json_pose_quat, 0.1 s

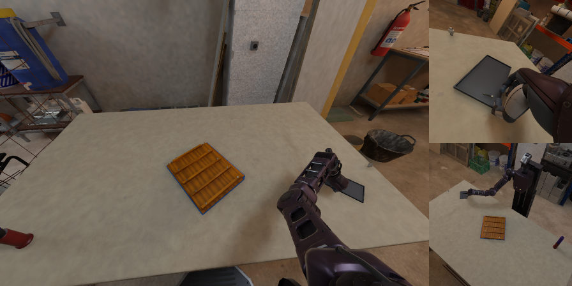R 421 -576 18, 25 -20 -95, -69 -72 -3, 6, tips 14 26 91, 15 53 92, 6 37 62, -8 34 55, -18 33 49. Base. Head -5 45. Camera 132 -10 632, 70 -6 -71, -9 -100 0
{"arm": {"position": [0.421, -0.576, 0.018], "rotation": [0.046, 0.914, -0.372, 0.153], "gripper": 0.006, "thumb": [0.014, 0.026, 0.091], "index": [0.015, 0.053, 0.092], "middle": [0.006, 0.037, 0.062], "ring": [-0.008, 0.034, 0.055], "little": [-0.018, 0.033, 0.049]}, "base": [0.000, 0.000, 0.000], "head": [-0.091, 0.794]}

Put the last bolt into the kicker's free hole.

{"arm": {"position": [0.422, -0.577, 0.018], "rotation": [0.046, 0.915, -0.370, 0.153], "index": [0.014, 0.053, 0.092], "little": [-0.017, 0.032, 0.050]}}
